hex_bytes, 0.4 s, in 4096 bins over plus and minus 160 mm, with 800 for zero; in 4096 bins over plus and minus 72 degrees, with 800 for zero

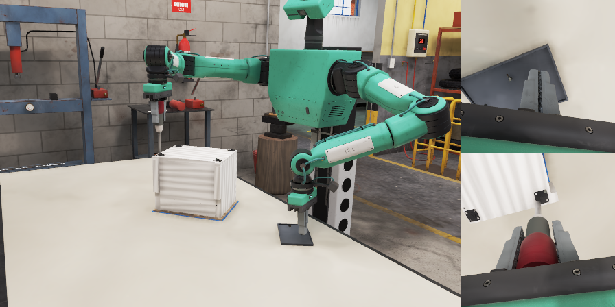R -241 231 1429, 0 100 1, -37 1 -93, 36. L 227 519 1174, 6 100 -4, -56 1 -83, 2. Base. Camera 559, 0 24 97, 100 -2 0

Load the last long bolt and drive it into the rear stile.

80C7F9754800800800C1C6FA75174C832771825FFF800800800
